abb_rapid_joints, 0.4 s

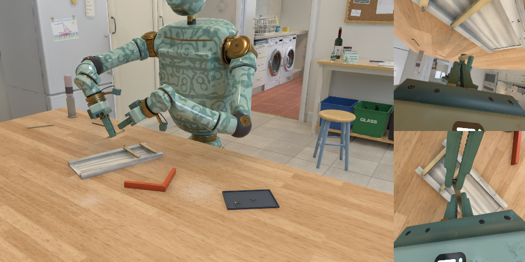R joints 85 22 -79 80 120 -89 127, 545 -28 855, -11 41 -91, 75 63 20, 11. L joints 45 22 -37 106 89 -79 -5, 518 0 886, 21 -80 -56, 97 26 -1, 6. Torso joints 248. Base. Camera 1313 918 1286, -76 -56 -33, -59 80 1
T_ROB_R: MoveAbsJ [84.9,22.5,-79.1,79.8,119.7,-89.5,127.0], vmax, fine, tool0;
T_ROB_R: g_MoveTo 10.9;
T_ROB_L: MoveAbsJ [45.0,22.3,-36.8,106.1,89.5,-79.5,-5.0], vmax, fine, tool0;
T_ROB_L: g_MoveTo 6.1;
Set_torso [248.4];
Set_base [0.0,0.0,0.0];

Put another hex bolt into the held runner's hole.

T_ROB_R: g_MoveTo 0.0;
T_ROB_L: MoveAbsJ [44.3,22.7,-36.6,106.1,89.5,-79.1,-5.8], vmax, fine, tool0;
T_ROB_L: g_MoveTo 0.1;
